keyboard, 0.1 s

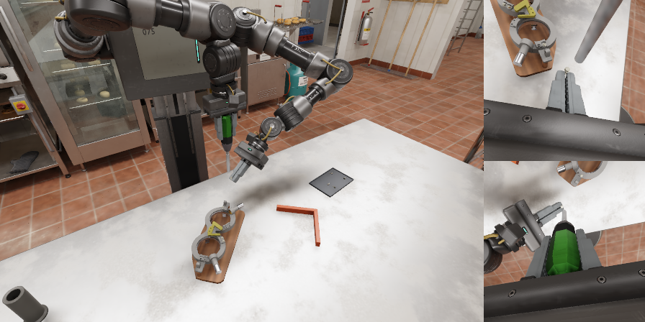R -52 377 653, 0 100 0, -85 0 -53, 33. L -35 553 658, -60 59 -54, -67 0 74, 2. Base. Camera 642, -1 59 81, 100 2 0

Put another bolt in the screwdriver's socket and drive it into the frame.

R> x32 L> x2
